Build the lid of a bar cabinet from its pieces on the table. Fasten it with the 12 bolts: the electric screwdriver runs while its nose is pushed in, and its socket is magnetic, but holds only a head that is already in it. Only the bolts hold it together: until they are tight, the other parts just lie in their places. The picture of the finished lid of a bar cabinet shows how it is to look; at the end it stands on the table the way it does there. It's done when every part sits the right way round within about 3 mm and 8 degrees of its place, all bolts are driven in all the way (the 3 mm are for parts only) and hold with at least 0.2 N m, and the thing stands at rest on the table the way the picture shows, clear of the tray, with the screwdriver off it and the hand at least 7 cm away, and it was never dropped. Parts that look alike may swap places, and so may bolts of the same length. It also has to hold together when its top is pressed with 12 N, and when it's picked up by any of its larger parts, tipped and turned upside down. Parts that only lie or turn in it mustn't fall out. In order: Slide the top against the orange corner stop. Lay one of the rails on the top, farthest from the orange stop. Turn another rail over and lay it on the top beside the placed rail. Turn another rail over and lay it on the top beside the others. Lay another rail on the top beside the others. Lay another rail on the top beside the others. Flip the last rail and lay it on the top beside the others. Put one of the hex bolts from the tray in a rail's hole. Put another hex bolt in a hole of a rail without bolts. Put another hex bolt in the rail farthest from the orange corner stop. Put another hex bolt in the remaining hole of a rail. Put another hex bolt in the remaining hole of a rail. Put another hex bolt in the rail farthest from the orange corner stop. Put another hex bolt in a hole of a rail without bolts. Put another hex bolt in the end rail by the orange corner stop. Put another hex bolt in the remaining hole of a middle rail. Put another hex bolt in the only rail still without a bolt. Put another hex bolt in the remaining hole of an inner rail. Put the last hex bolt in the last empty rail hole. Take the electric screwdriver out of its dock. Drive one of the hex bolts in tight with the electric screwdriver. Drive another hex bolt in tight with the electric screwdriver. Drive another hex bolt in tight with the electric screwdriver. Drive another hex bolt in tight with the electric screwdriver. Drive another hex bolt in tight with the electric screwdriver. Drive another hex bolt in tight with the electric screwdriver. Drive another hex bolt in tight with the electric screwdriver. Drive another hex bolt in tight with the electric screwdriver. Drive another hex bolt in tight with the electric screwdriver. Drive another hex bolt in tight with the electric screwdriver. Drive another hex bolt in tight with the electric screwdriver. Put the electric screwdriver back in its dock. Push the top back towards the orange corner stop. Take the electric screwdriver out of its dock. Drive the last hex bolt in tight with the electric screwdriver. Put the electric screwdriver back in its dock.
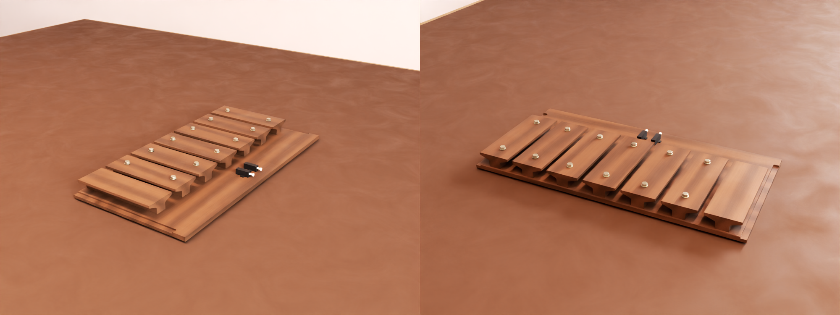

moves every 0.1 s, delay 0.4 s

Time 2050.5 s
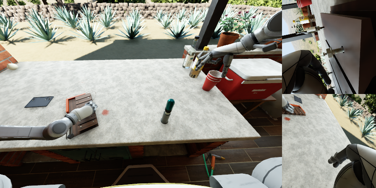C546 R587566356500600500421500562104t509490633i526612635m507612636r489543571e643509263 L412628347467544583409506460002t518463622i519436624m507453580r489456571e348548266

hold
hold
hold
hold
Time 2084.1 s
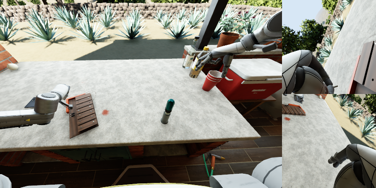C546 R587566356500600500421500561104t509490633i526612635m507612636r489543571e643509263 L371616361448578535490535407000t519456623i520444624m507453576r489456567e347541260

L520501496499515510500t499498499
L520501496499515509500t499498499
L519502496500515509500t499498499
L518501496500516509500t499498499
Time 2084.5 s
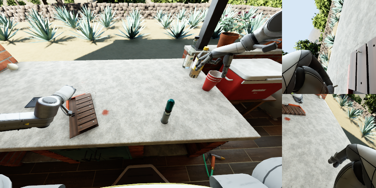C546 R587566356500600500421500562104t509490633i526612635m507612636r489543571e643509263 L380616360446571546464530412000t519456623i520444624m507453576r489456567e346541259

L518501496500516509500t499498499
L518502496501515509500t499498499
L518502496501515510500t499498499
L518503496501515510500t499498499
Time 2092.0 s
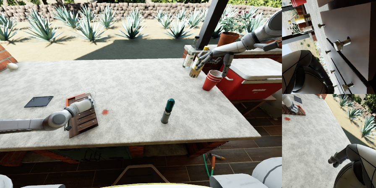C546 R587565356500600500421500562104t509490633i526612635m507612636r489543571e643509263 L406626357466540585407500462000t519456623i520444624m507453576r489456567e347548264

hold
L500500499
hold
L500500499
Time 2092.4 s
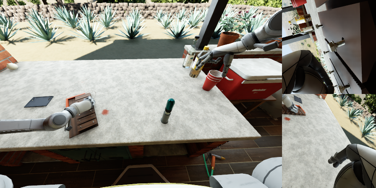C546 R587565356500600500421500562104t509490633i526612635m507612636r489543571e643509263 L406626357466539585407501463000t519456623i520444624m507453576r489456567e347549264

L500500499t500498499
L500500498t500498499
Lt500498499
Lt500498499
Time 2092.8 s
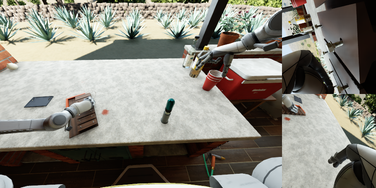C546 R587565356500600500421500562104t509490633i526612635m507612636r489543571e643509263 L406627357466539585407501463000t519456623i520445624m507453576r489456567e347549265

Lt500498499
Lt500498499
Lt500498499
Lt500498499
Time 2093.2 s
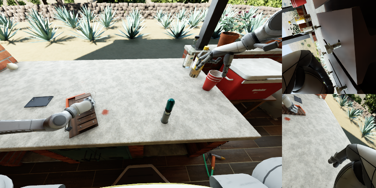C546 R587565356500600500421500562104t509490633i526612635m507612636r489543571e643509263 L406627356466539585407501463000t519456623i520445624m507453576r489456567e347549264

Lt500498499
L500501499
Lm500500501r500500501
L500501499
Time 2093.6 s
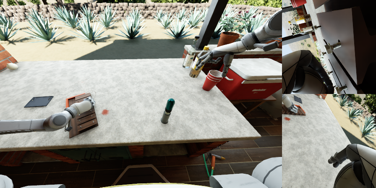C546 R587565356500600500421500562104t509490633i526612635m507612636r489543571e643509263 L406627356466539585407501463000t519456623i520445624m507453576r489456567e347549264

L500501499t500499500i500501500
Lt500499500i500501500m500500499r500500499
Lt500501500i500499500
Li500498500
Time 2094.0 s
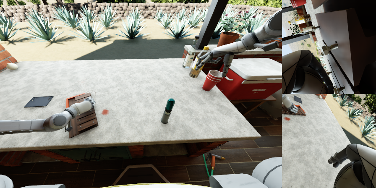C546 R587565356500600500421500562104t509490633i526612635m507612636r489543571e643509263 L406627356466539585407501463000t519456623i520445624m507453576r489456568e347549265

Lt500502500
Lt499504500i499495500m500500502r500500502
Lt499506500i499493500m500500503r500500503
Lm500500503r500500503
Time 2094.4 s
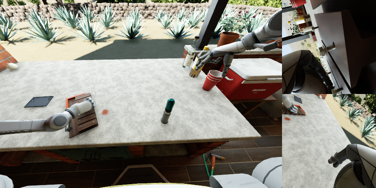C546 R587565356500600500421500562104t509490633i526612635m507612636r489543571e643509263 L406628356466539585407501463000t518456623i520444624m507453576r489456567e347550265

Lt500502500m500500502r500500502
hold
Lm500500501
hold
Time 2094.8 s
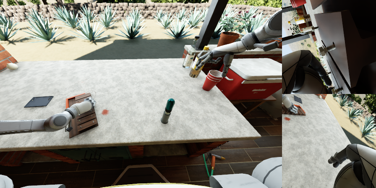C546 R587565356500600500421500562104t509490633i526612635m507612636r489543571e643509263 L406628356466539585407501463000t518461623i519438624m507453578r489456569e347550265

hold
hold
hold
hold
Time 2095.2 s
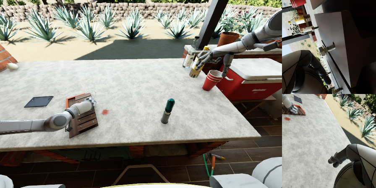C546 R587565356500600500421500562104t509490633i526612635m507612636r489543571e643509263 L406628356466539585407501463002t517463623i519436624m507453580r489456571e347550265

hold
hold
hold
hold
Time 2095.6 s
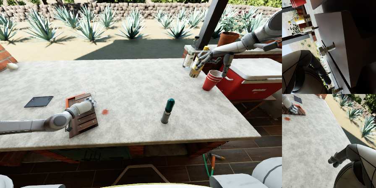C546 R587565356500600500421500562104t509490633i526612635m507612636r489543571e643509263 L406628356466539585407501463002t517463623i519436624m507453580r489456571e347550265

hold
hold
hold
hold
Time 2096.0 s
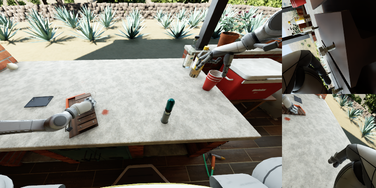C546 R587565356500600500421500562104t509490633i526612635m507612636r489543571e643509263 L406628356466539585407501463002t517463623i519436624m507453580r489456571e347550265

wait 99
L500499499
L499495497
L498491495
L496486493500498498500
L493482493499495496500
L487483495499492494500
L482487498499489491500
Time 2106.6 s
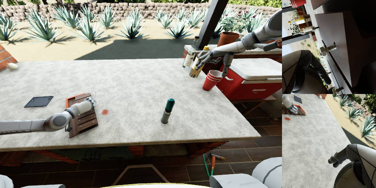C546 R587565356500600500421500562104t509490633i526612635m507612636r489543571e643509263 L406628356466539585407501463002t517463623i519436624m507453580r489456571e347549264

L480492500499487489500e499492495
L479495501498486489500
L479496502498486489500
L479496501498486489500
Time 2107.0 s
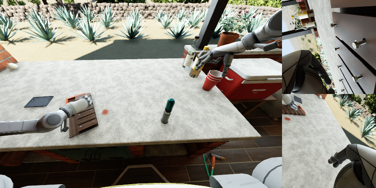C546 R587565356500600500421500561104t509490633i526612635m507612636r489543571e643509263 L402621354462543582410505456002t517463623i519436624m507453580r489456571e346544259

L479496501499486489500
L480496502499486489500
L481496502498485489500
L481496501498485489500
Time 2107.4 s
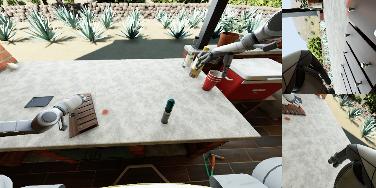C546 R587565356500600500421500562104t509490633i526612635m507612636r489543571e643509263 L393619354455552572423518439002t517463623i519436624m507453580r489456571e346542256

L480496501499486489500
L479496501500486489500
L479497501500485489500
L478498502500485490500t500499500i500501500
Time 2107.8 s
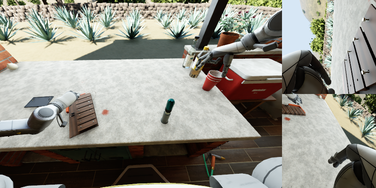C546 R587565356500600500421500562104t509490633i526612635m507612636r489543571e643509263 L384618355450562560442528423002t517463623i519436624m507453580r489456571e345540254

L477498503500485490500
L477497503500485490500
L477497502500485490500
L477498501500485490500e501496503
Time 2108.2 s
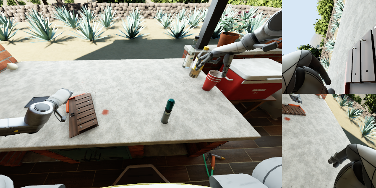C546 R587565356500600500421500561104t509490633i526612635m507612636r489543571e643509263 L375617355450572548466535413002t517463623i519436624m507453580r489456571e345539252

L477498501501485491500
L476498502501484491500
L476498501501484491500
L476498501502484491500
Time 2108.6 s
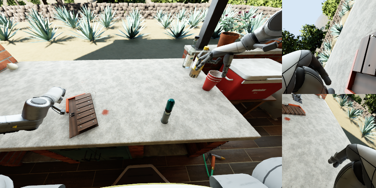C546 R587565356500600500421500562104t509490633i526612635m507612636r489543571e643509263 L365617356453580537492538408001t518462623i519437624m507453580r489456571e345538252

L476498501502484492500
L476499501502484492500
L476499502502484492500
L476499501502484492500
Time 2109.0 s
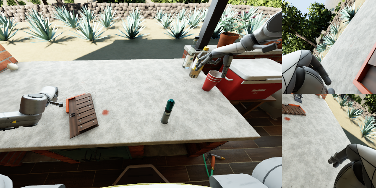C546 R587566356500600500421500561104t509490633i526612635m507612636r489543571e643509263 L356618357457586528516538409001t518462623i519437624m507453580r489456571e345537252

L476499501503484493500
L476499501503484494500
L476500501503483494500e502501510
L476500501503483494500
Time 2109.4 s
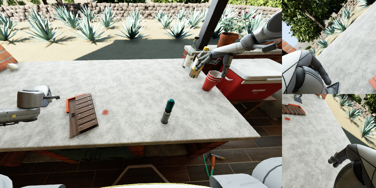C546 R587566356500600500421500562104t509490633i526612635m507612636r489543571e643509263 L345618357463591521543537417001t518462623i519437624m507453580r489456571e346537253

L476500501503483494500
L476501501503483494500
L476502501503483495500
L475502500503483495500
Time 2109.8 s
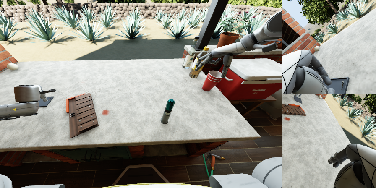C546 R587566356500600500421500561104t509490633i526612635m507612636r489543571e643509263 L333618358470594516568533435001t518462623i519437624m507453580r489456571e346537256

L476501500504483496500
L476502501504483497500
L475503501503482497500
L475503501503482496500
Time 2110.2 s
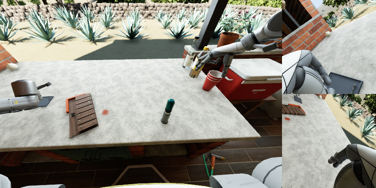C546 R587566356500600500421500562104t509490633i526612635m507612636r489543571e643509263 L322619359476596513585528456001t518462623i519437624m507453580r489456571e347539259

L475501501503483497500
L476502500504483497500e506508519
Re499498503 L478504500504483497500
L480506500503484497500
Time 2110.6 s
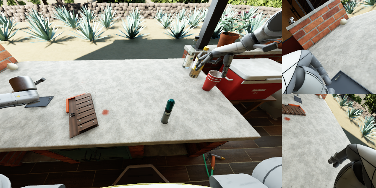C546 R587566356500600500421500562104t509490633i526612635m507612636r489543571e643509263 L311621360479597512596523482001t518462623i519437624m507453580r489456571e348542265

L484511500502487498500
L489514500502491499500
L495515499501496500500
L499511499
